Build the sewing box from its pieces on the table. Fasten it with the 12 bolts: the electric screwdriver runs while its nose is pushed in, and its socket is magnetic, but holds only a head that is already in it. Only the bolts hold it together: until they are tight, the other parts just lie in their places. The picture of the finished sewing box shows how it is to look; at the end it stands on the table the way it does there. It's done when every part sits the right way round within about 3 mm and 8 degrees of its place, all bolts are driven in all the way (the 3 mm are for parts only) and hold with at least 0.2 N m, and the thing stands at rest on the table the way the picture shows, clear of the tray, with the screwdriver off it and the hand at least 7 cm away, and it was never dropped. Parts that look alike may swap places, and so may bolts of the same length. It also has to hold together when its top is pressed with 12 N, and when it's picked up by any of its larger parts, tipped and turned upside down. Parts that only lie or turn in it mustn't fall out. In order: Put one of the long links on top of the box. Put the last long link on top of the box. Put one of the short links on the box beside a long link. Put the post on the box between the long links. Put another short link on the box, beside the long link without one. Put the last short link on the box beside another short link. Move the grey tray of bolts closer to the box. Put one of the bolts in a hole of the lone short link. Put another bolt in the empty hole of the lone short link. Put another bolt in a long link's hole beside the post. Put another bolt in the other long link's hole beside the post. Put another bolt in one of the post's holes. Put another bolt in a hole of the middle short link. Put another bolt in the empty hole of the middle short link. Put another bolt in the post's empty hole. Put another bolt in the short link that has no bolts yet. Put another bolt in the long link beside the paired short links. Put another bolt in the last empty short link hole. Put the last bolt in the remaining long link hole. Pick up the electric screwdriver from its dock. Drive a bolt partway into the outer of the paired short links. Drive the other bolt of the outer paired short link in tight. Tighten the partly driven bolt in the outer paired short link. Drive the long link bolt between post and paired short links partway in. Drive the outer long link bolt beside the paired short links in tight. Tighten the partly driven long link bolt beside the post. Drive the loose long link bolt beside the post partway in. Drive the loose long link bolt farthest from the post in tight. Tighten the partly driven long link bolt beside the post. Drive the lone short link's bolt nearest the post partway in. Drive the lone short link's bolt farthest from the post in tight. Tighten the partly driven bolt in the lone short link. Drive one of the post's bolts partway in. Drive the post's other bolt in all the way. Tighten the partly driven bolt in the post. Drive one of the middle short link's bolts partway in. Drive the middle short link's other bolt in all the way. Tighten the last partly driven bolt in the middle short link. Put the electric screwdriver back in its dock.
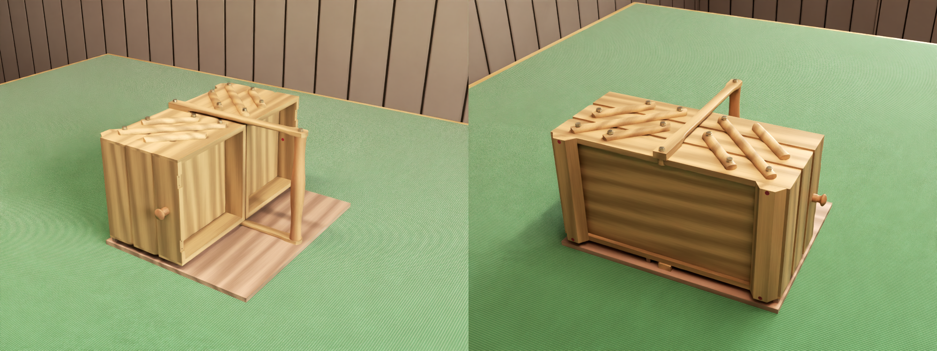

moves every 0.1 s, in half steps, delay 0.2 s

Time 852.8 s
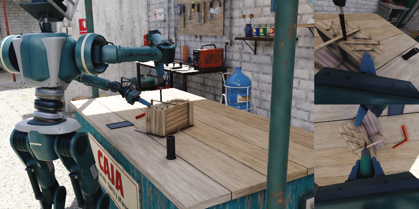C514 R503569704513599510443499582032e508533627 L486609687587546482479500402000e367561704

hold
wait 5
R500500500500510500500
R500500497500524500500
R500500497500534500500
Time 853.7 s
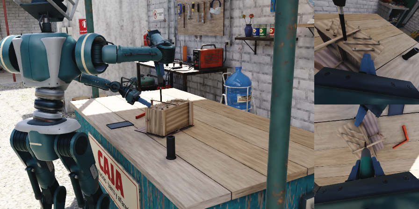C514 R503569704513599509445500583032e508533627 L486609687587546482479500402000e367561704

R500500497498538501500
R500502497498540501500
R500502497498540501500
R500500497498538501500
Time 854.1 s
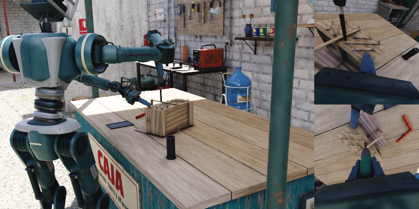C514 R503569703516599506469499595032e507533629 L486609687587546482479500402000e367561704

R502500499498538501500
R502500499498528501500
hold
R499500498497492500500
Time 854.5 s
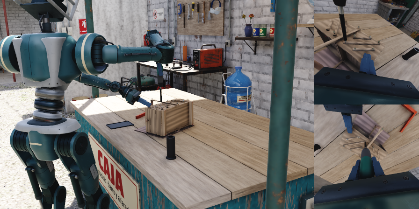C514 R503569702516599502494499600032e506533631 L486609687587546482479500402000e367561704

R500500500497474500500
R500502500497462500500
R500502500498458501500
R500502500500460500500
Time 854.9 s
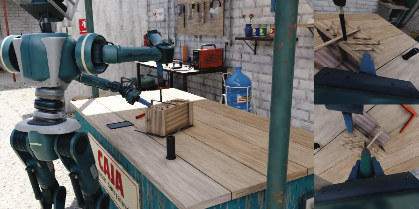C514 R503569703516599504479499598032e507533630 L486609687587546482479500402000e367561704

R500502500498460501500
R500502503497462500500
R500502503497466500500
R498502501500476500500
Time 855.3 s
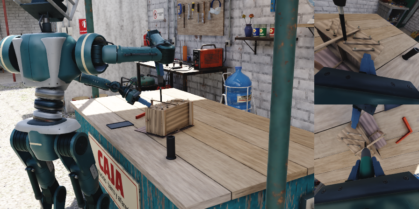C514 R503569703514599508452499588032e507533628 L486609687587546482479500402000e367561704

hold
hold
hold
hold
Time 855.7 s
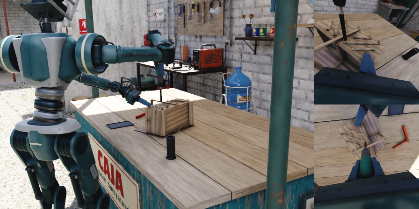C514 R503569704513599510443499582032e508533627 L486609687587546482479500402000e367561704

hold
hold
hold
hold
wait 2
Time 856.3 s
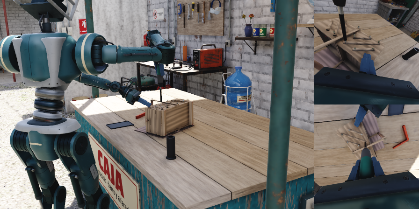C514 R503569704514599510443500582032e508533627 L486609687587546482479500402000e367561704

hold
R501504502
hold
R500504503
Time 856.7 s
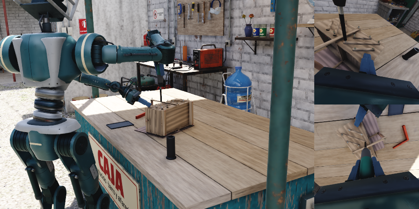C514 R503569704514599510443500582032e508533627 L486609687587546482479500402000e367561704

R498504504
hold
R497504503
R496504498
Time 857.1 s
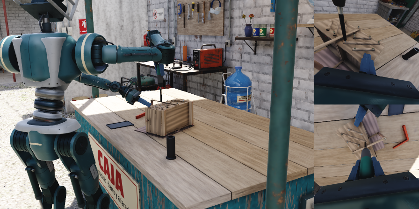C514 R503569704514599509443500582032e507533628 L486609687587546482479500402000e367561704

R497504497
R500504497
R503504497
R503502497
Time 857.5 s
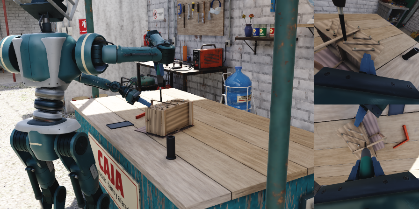C514 R503569704514598510443500582032e508533627 L486609687587546482479500402000e367561704

R506502500
R504504502
R504504505
R501504504
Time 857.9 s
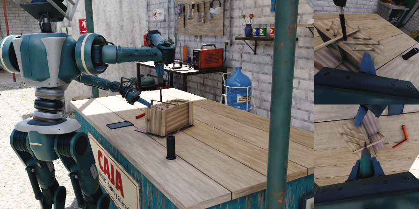C514 R504569703513599510443499582032e508533627 L486609687587546482479500402000e367561704

R500502503
R498502501
R499502498500500500500
hold
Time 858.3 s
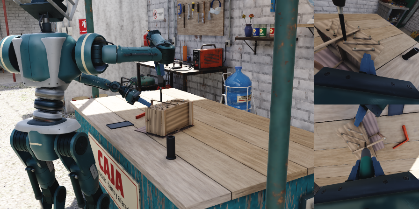C514 R504569704513599510443500582032e507533628 L486609687587546482479500402000e367561704

hold
hold
hold
hold
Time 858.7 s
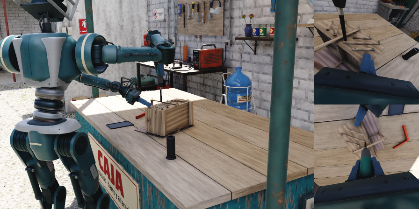C514 R503569704513599510443500582032e508534627 L486609687587546482479500402000e367561704

hold
hold
hold
hold
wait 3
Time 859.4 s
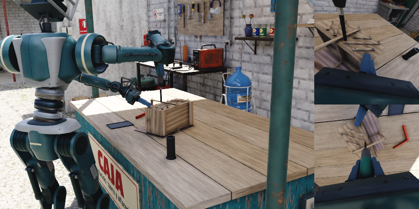C514 R503569704513599510443500582032e508534627 L486609687587546482479500402000e367561704

hold
R500500500
R500502500
R500504500
R500508500
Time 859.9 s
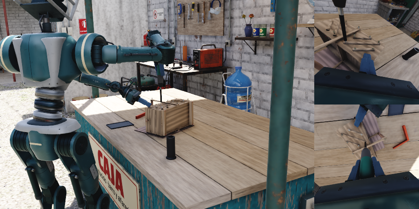C514 R503569704513599510443500582032e508534627 L486609687587546482479500402000e367561704

R500510500
R500512500
R502512499
R501512502
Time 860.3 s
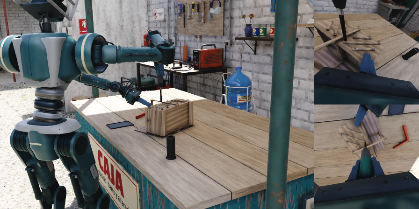C514 R503570704513599510443500582032e508534627 L486609687587546482479500402000e367561704

hold
hold
hold
hold
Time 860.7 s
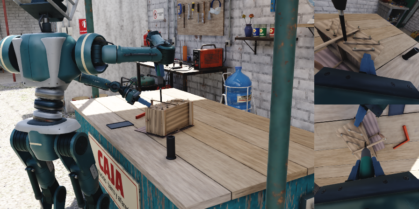C514 R503570704513599509443500582032e507534627 L486609687587546482479500402000e367561704

hold
R501510502
hold
hold
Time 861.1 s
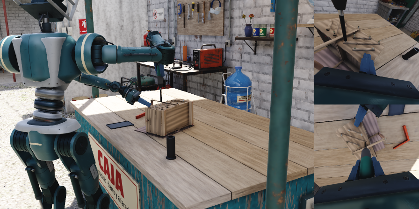C514 R503571704513599509443500582032e507534627 L486609687587546482479500402000e367561704

hold
R500510500
hold
hold
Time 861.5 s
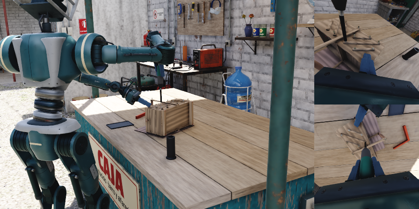C514 R503571704513599509443500582032e507534627 L486609687587546482479500402000e367561704

R501510502
hold
R500506500
R500498500
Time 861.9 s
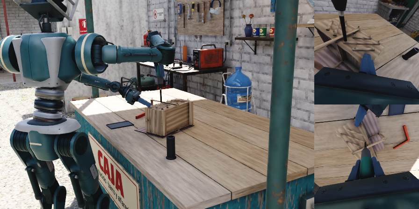C514 R503571704513599509443500582032e507534627 L486609687587546482479500402000e367561704

R500492500
hold
hold
hold
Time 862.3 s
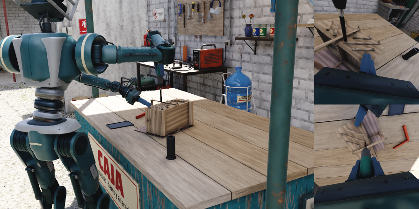C514 R503570704513599509443500582032e508534627 L486609687587546481479500402000e367561704

hold
hold
hold
hold
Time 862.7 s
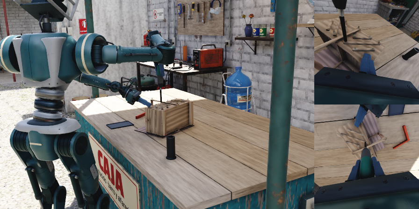C514 R503570704513599509443500582032e508534627 L486609687587546482479500402000e367561704

R499492498
R497478500
R499466498
R500468494
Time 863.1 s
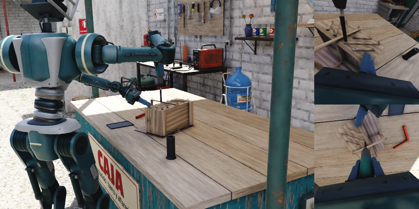C514 R503568704513599510443500582032e508533627 L486609687587546482479500402000e367561704

R502478485
R504490459
R507498435
R510502417
